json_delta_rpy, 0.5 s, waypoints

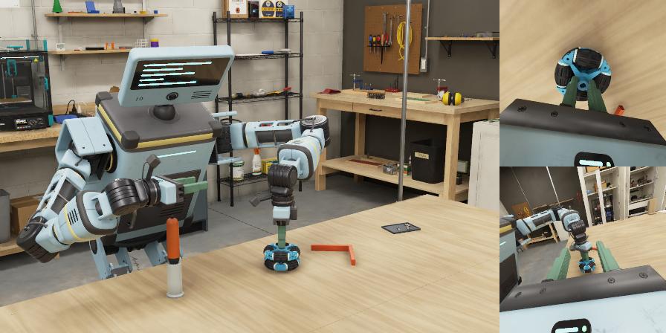R 519 -125 319, 0 100 0, 100 0 0, 50. L 481 190 76, -1 -1 -100, -73 68 0, 19. Base. Camera 1826 -922 707, -78 58 -22, 60 80 -1

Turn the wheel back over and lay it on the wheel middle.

{"right": {"rotation": {"roll": -0.4, "pitch": 0.2, "yaw": -0.1}}, "left": {"position": {"x": 0.3, "y": -0.2, "z": -2.9}, "grip": 0.00}, "base": {"forward": 0.0, "left": 0.4, "turn_left": 0.0}}
